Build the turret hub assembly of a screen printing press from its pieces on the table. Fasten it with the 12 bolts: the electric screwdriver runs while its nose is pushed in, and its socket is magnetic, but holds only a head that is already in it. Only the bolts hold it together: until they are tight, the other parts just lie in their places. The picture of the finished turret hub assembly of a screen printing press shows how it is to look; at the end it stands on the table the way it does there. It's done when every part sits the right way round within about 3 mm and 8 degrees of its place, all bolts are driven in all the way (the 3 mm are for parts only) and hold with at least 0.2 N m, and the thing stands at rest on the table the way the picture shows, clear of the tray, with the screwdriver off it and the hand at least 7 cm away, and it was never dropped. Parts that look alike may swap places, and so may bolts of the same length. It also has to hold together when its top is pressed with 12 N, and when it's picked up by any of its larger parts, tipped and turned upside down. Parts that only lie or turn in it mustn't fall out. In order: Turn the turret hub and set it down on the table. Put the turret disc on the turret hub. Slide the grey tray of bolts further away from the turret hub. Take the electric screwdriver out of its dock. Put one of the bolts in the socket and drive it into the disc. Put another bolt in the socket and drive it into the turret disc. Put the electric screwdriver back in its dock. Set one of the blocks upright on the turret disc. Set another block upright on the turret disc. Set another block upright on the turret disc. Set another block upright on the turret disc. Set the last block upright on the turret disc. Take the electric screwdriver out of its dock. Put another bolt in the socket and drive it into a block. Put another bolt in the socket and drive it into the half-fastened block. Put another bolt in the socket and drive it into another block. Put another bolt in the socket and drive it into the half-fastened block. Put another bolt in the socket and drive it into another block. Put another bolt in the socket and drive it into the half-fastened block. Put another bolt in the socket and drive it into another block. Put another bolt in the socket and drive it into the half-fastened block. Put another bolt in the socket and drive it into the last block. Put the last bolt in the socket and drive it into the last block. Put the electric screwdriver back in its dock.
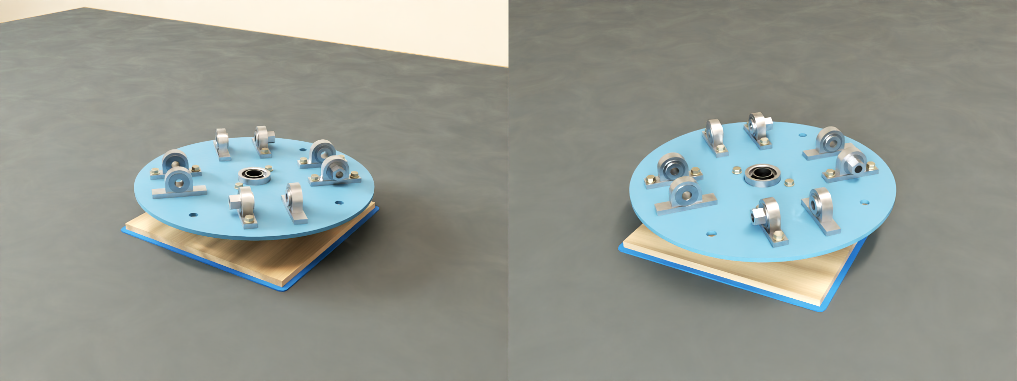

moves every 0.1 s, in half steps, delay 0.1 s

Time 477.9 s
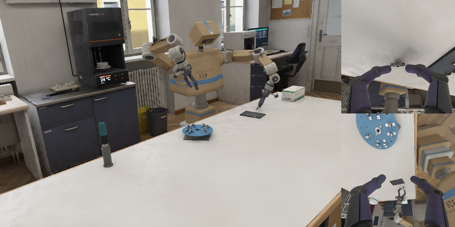C518 R529595657539590521457498590056t500464646i500536646e464539683 L651658738460591513472501404028t500523630i500478630e661570779

L491514508
L494510505
L496508504
L497504506
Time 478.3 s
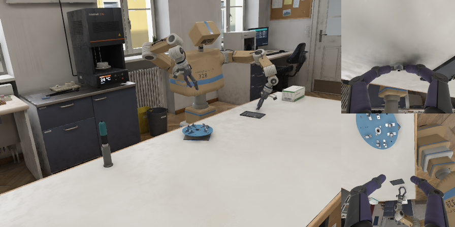C518 R529595657539590521457498590056t500464646i500536646e464539683 L649662739460591513472501404028t500523630i500478630e662573780

hold
hold
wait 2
Lt500495500i500505500
L500498500499500499500
